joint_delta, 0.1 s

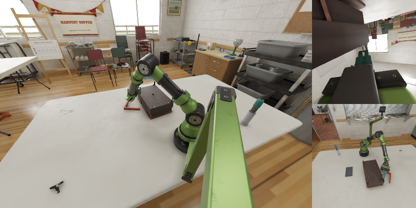R joints -6 44 -16 105 -120 67 -48, 492 -245 132, 35 -91 -20, 93 36 -2, 6. Camera 16 421 561, 33 -73 -60, -91 -41 0

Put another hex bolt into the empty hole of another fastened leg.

R501502499505496500507494
